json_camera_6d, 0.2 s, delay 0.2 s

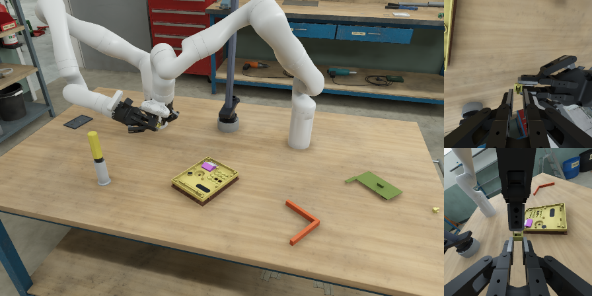R -260 -87 1289, 93 38 2, -32 81 -49, 14. L -225 -104 1245, -21 46 86, -94 -34 -5, 16. Camera 812, -1 -83 -55
{"right": {"position": [-0.260, -0.087, 1.289], "rotation": [0.202, -0.451, -0.870, -0.320, 0.809, -0.494], "gripper": 0.014}, "left": {"position": [-0.225, -0.104, 1.245], "rotation": [-0.269, 0.820, -0.505, -0.940, -0.337, -0.047], "gripper": 0.016}}

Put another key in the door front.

{"right": {"position": [-0.260, -0.087, 1.289], "rotation": [0.202, -0.451, -0.870, -0.320, 0.809, -0.494], "gripper": 0.000}, "left": {"position": [-0.227, -0.098, 1.248], "rotation": [-0.294, 0.807, -0.511, -0.933, -0.358, -0.028], "gripper": 0.016}}
